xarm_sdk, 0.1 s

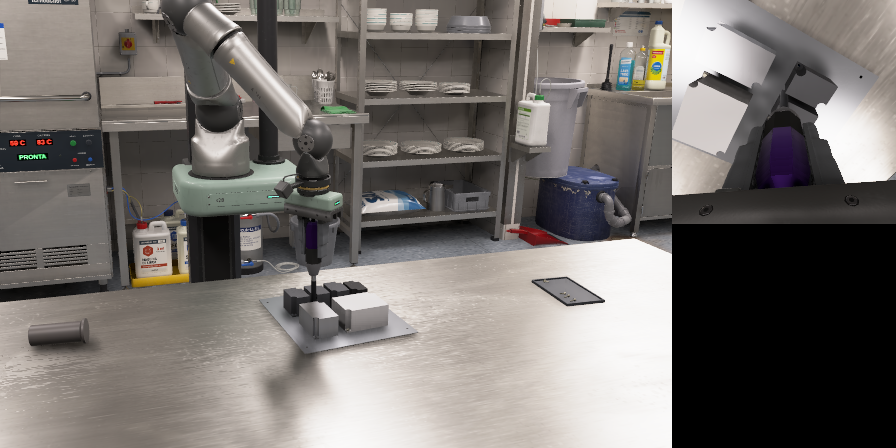R 503 104 148, -2 2 -100, -79 -62 1, 31. Base. Camera 1755 -285 595, -90 31 -29, 32 95 2
arm.set_servo_cartesian([502.5, 103.9, 147.8, 179.7, 1.9, -51.8])
arm.set_gripper_position(237)
base.move(0.0, 0.0, 0.0)

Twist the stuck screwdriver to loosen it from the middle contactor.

arm.set_servo_cartesian([502.7, 103.1, 147.8, 180.5, 1.1, -25.7])
arm.set_gripper_position(3)
base.move(0.0, 0.1, 0.0)
